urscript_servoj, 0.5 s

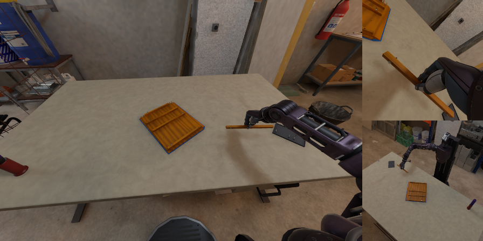R joints 49 74 -52 99 63 -56 27, 513 -373 90, 0 0 -100, 100 -1 0, 4, tips 12 28 105, 18 44 106, 3 45 105, -11 44 102, -24 41 92. Torso joints 582. Base. Head -5 45. Camera 131 -10 545, 70 -6 -71, -9 -100 0
servoj([0.8501, 1.2886, -0.9061, 1.7273, 1.1042, -0.9739, 0.4642])
rq_move(243)
set_thumb([0.012, 0.028, 0.105])
set_index([0.018, 0.044, 0.106])
set_middle([0.003, 0.045, 0.105])
set_ring([-0.011, 0.044, 0.102])
set_little([-0.024, 0.041, 0.092])
set_torso([0.582])
set_base([0.000, 0.000, 0.0000])
set_head([-0.0909, 0.7938])

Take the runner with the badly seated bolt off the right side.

servoj([0.7351, 1.3704, -0.8961, 1.8175, 0.9453, -0.7467, 0.6326])
rq_move(255)
set_thumb([0.011, 0.039, 0.102])
set_index([0.018, 0.042, 0.105])
set_middle([0.003, 0.043, 0.104])
set_ring([-0.010, 0.043, 0.102])
set_little([-0.023, 0.041, 0.092])
